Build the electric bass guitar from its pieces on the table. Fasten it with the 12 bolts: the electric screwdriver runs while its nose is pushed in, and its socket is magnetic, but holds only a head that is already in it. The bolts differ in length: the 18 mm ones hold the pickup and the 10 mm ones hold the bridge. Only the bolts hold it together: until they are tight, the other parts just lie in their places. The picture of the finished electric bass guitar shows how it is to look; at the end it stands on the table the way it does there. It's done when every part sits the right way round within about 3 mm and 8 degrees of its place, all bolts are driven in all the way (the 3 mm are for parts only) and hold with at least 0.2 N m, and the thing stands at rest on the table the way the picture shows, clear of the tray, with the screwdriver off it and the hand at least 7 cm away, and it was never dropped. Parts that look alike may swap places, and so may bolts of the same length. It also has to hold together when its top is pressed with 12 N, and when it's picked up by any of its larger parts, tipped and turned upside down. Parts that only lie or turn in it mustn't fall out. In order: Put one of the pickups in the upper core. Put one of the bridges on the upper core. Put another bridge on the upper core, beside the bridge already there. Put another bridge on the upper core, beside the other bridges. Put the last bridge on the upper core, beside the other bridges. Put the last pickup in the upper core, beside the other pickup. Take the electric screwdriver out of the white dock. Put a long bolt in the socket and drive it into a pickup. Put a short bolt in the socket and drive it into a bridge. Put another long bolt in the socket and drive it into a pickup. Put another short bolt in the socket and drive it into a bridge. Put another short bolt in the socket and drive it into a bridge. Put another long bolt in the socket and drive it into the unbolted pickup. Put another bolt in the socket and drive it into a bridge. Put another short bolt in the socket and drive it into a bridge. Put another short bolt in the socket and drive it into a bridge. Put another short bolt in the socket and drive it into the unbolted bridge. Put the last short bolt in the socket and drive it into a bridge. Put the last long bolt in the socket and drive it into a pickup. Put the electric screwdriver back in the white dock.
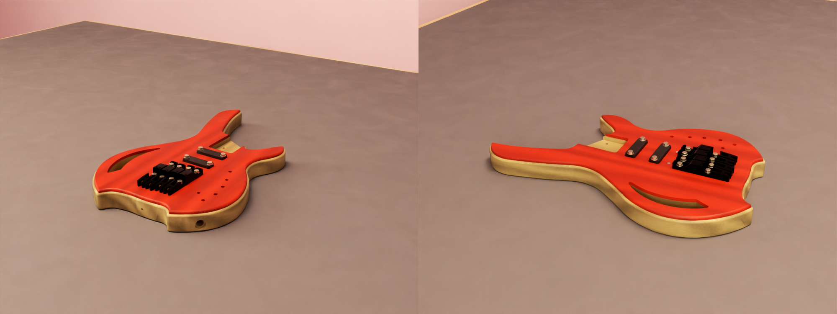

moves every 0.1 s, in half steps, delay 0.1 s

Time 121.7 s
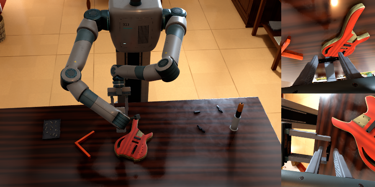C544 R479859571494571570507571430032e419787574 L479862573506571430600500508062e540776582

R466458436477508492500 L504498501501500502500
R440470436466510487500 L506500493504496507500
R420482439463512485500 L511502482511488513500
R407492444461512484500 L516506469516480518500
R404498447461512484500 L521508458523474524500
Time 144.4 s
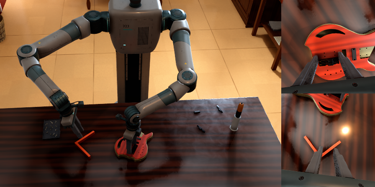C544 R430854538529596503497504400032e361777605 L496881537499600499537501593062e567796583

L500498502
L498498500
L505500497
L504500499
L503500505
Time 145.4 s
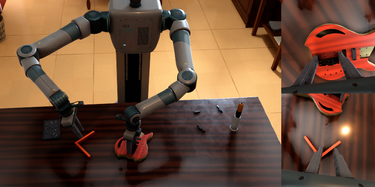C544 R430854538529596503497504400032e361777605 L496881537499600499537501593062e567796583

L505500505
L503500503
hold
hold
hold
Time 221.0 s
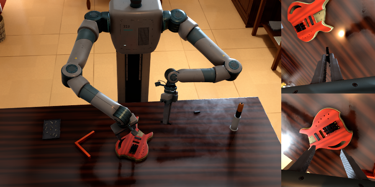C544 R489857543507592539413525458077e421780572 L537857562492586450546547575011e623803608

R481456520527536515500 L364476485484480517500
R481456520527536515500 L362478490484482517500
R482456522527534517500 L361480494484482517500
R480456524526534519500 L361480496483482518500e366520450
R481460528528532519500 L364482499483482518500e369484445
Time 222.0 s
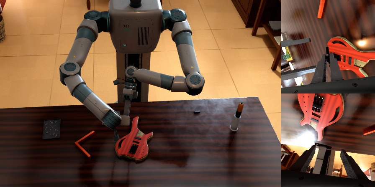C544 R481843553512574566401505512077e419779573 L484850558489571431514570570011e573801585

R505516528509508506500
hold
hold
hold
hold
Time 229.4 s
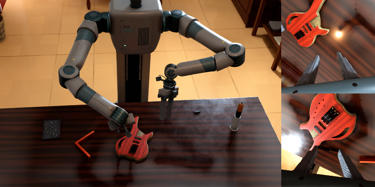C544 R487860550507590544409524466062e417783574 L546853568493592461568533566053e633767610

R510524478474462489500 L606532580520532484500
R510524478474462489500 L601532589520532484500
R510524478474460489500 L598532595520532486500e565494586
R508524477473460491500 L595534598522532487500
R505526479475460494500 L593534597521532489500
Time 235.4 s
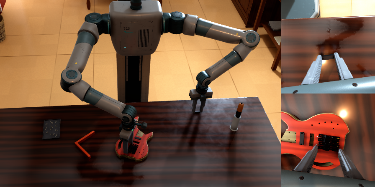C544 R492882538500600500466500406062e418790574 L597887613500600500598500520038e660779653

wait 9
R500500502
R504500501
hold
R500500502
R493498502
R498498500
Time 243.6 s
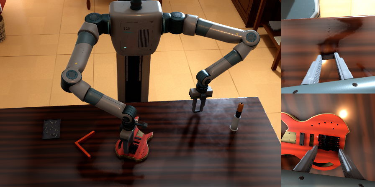C544 R492882538500600500466500406070e418791574 L595882612499600499598501518038e660778654

L411450437498516501500
L389464425498518501500
R498484500 L380476421497518503500
R496462501500500498500 L378484420495518503500
R479440501501500494500 L377484422495518503500
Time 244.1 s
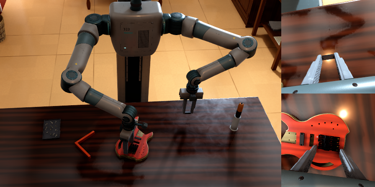C544 R492880537500600500466500406070e418790574 L574874597498600497600502506038e649777629

R450430502500500490500 L379486424493518502500
R421434503501500488500e405464524 L378488426495520503500e405498392
R400442504501500486500 L379488424493520502500
R387452505501500486500 L379490422493520502500
R383462506502500484500 L382494421493518504500e397502417
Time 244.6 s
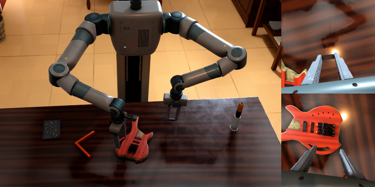C544 R477867538508600500466503406070e399783579 L549872581496600494600503491038e629777606

R381462505502500484500 L382496419495518505500
R382464503502500484500 L380494419493518502500
R384466504503500486500 L380492421493518502500
R384466502503500486500 L380490421493518502500
R386466503501500486500 L380494421493518502500
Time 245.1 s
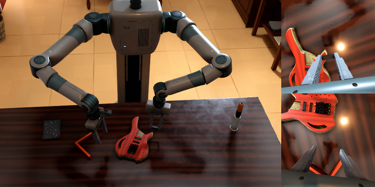C544 R452860538519598502466508406070e375781592 L524871563494599492597505478038e606777591

R388464503501500486500 L382500421493518502500
R400468504501500486500 L394514430493518502500
R417472502503500488500 L415526444493516502500
R444482501 L445536464
L476534482496506501500
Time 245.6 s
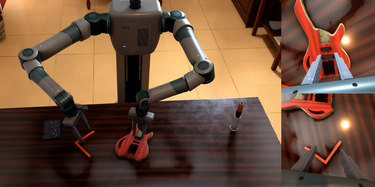C544 R432855538529596503467513406070e362780604 L503875549491599490594505467038e585782583

L495526495
L504516501
L503510503
R500498502498500500500
hold
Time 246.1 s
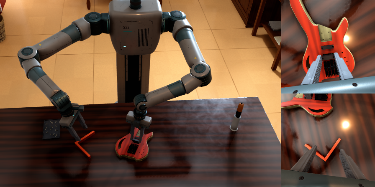C544 R431854538529596503467513406070e361780604 L502879548491599488594504465038e584785583

hold
hold
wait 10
L502502500
L502506499
L504508499501500502500
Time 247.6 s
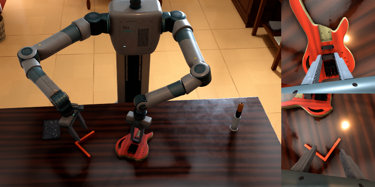C544 R431854538529596502467512406070e361780605 L502879548491599488594504466038e584785583

L502506499
L504504501
hold
hold
L505500505
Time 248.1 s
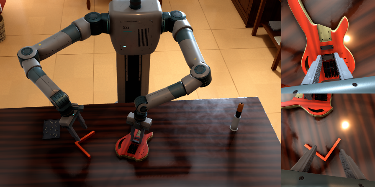C544 R431854538529596502467512406070e361780605 L502881548490599489594506465038e584786584

hold
L507500506
L505500505502500499500
L503502505505500495500
L501502502508500492500
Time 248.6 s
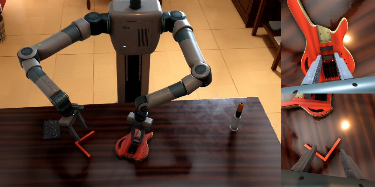C544 R431854538529596502467512406070e361780605 L503881548491599490594505466038e584786584

L501504502513498489500
L501504502513500489500
L501504502515500489500
L502504500510500492500
L502504500
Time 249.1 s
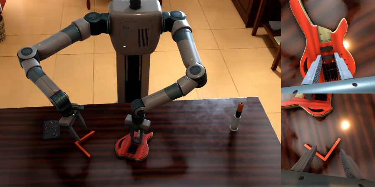C544 R431854538529596502467512406070e361780605 L503882548498600500594501466038e577786582

L502504500
hold
hold
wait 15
L500500502
L500500502500500500514
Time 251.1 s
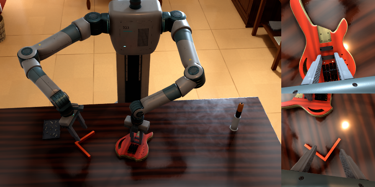C544 R431854538529596502467512406070e361780605 L503882548499600500594501466038e576787582

L500500502500500500508
hold
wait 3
L501494502
L505470503502496500500
L515442506500490500500
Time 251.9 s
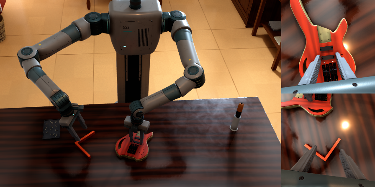C544 R431854538529596502467512406070e361780605 L503882548500600500594500466046e576786582

L542422513500476500500
L575418521500464500510
L604424528500454500500
L620432530500452500500
L628442532500450500500
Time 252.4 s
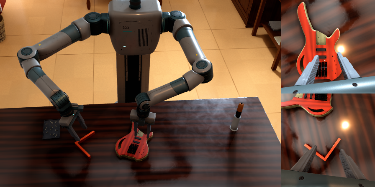C544 R431854538529596502467512406070e361780605 L515867551500600500599500487056e593776585

R501498502 L631450530502450500500e615462549
Re505502495 L632452531502450500500
L632452531502450500500
L636454532502450499500e609470568
L637448530500450498500
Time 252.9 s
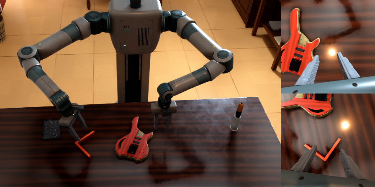C544 R431855538529596502467512406070e361780605 L542857557499600500597501524056e618769598

L634450531500450498500
L632450533500450498500
L631450535502450500500
L631448535502450500500
L633450537502452500500e577480595
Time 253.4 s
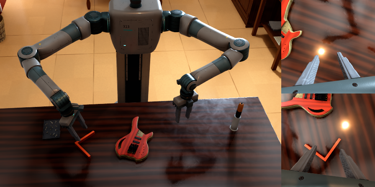C544 R431854538529596502467512406070e361779605 L570847563499600500582501557056e639763616

L633450535500452498500
L633452537500452498500
L631452535500450498500
L631452530500450498500
L629452528500450498500
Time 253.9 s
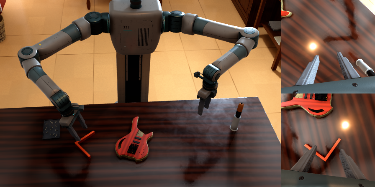C544 R431854538529596502467512406070e361780605 L598837570499600500557501582056e654761638

L629452528500450498500
L629452528500450498500e530496578
L628450532500450498500
L628452534500450498500
L628456534500452500500
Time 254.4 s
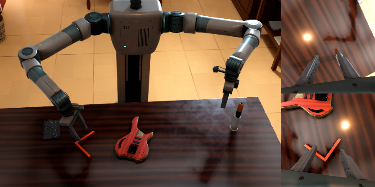C544 R431854538529596502467512406070e361781605 L625827576500600500524500597056e661761656

L622470532500454500500
L599494525500462498500
L572512518500472498500
L539516510500484498500
hold
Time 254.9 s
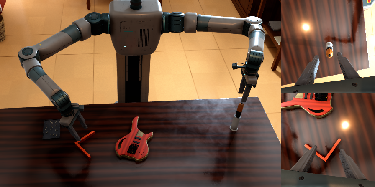C544 R431854538529596502467512406070e361781605 L646824581499600500496500600056e663764665

L503502503
hold
hold
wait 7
L500514502
L498536501e499500496
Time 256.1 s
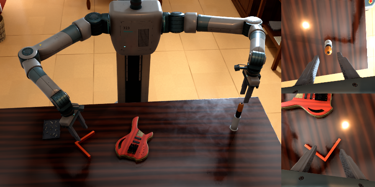C544 R431854538529596502467512406070e361781605 L648825581500600500494500600056e663764665

L500566502
L499588504500498500500
L499602504
L497606503
L498590501498498500500
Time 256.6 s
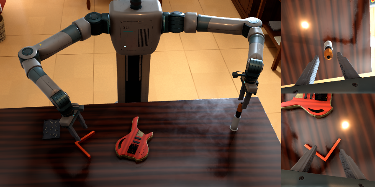C544 R431854538529596502467512406070e361781605 L648841581500600501493499600056e663768665

L498570501
L499544504
hold
hold
hold
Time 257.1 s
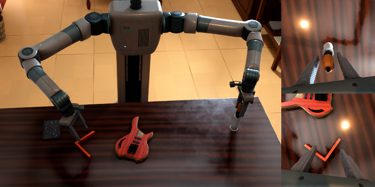C544 R431854538529596502467512406070e361781605 L648853581500600500492500600056e663770664

L498498501500500500460
L498498501500500500460
L498498501500500500461
hold
hold
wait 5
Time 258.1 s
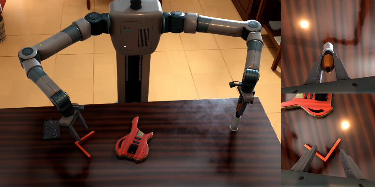C544 R431854538529596502467512406070e361781605 L648853581500600500492500600028e663770664

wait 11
R492500506500498502460
R470508519499494504460
R444516534496488507460
R415524551495482511480e456494551
R396526563493478513500
R384530570494476515500
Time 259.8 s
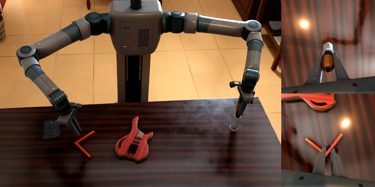C544 R422857543524597502474509404010e354780612 L648853581500600500492500600028e663770664

R376530574494474515500
R376530576496474517500
R374528576496474517500
R376530576496474517500
R376534574496474516500
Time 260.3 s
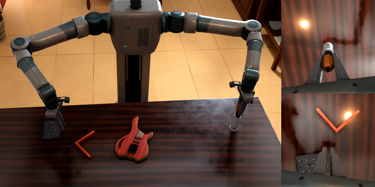C544 R396863558513599501491502400010e343779631 L648853581500600500492500600028e663770664

R379536573496474516500
R388538567498474516500
R410542556499478514500
R436538540500484510500
R463526524
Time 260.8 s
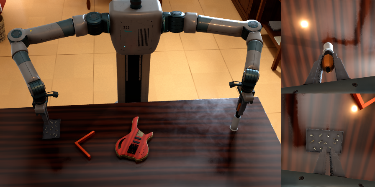C544 R373872572502600500509500400010e337779646 L648853581501600500492500600028e663770664

R483512510
hold
hold
hold
hold
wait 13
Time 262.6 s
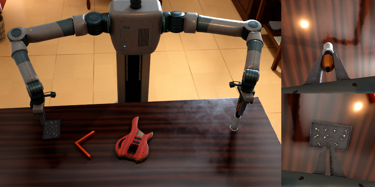C544 R370874574500600500512500401010e336779647 L648853581501600500492500600028e663770664

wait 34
R502500507503508503500
R505500514504518507500
R507502522508528510500
R508504527507534512500
R509506531509540515500e507500479
R510506533508542516500
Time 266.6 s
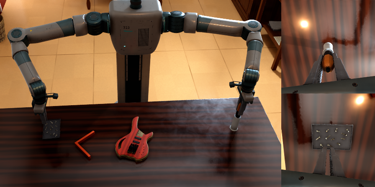C544 R371875577495600505495504400010e337780645 L648853581500600500492500600028e663770664

R510508533508542516500
R510510533508542518500
R511510532506542518500
R511512530506542518500
R510516527503542519500
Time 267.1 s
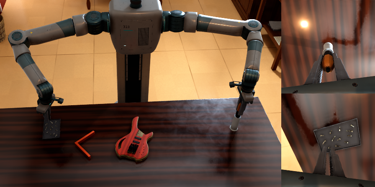C544 R374877584485598513465507407010e339781640 L648853581500600500492500600028e663769663

R508518525503540519500
R507522520503538519500
R502522517503536519500e518512461
R500526510502528515500
R497526505501520513500
